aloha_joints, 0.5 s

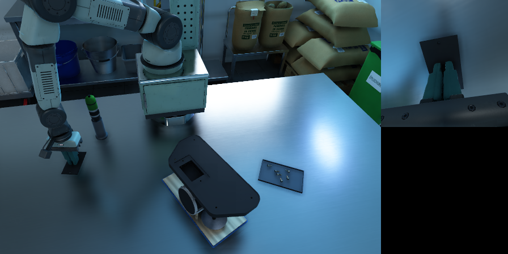R joints 57 56 -2 112 10 11 124, 220 -396 777, 0 0 -100, -22 -98 0, 7. Camera 883 -114 1517, -70 16 -69, 20 98 2
[1.001, 0.986, -0.038, 1.959, 0.177, 0.192, 2.172, 0.07]

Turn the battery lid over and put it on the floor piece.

[0.945, 0.859, -0.062, 2.021, 0.191, 0.258, 2.180, 0.00]
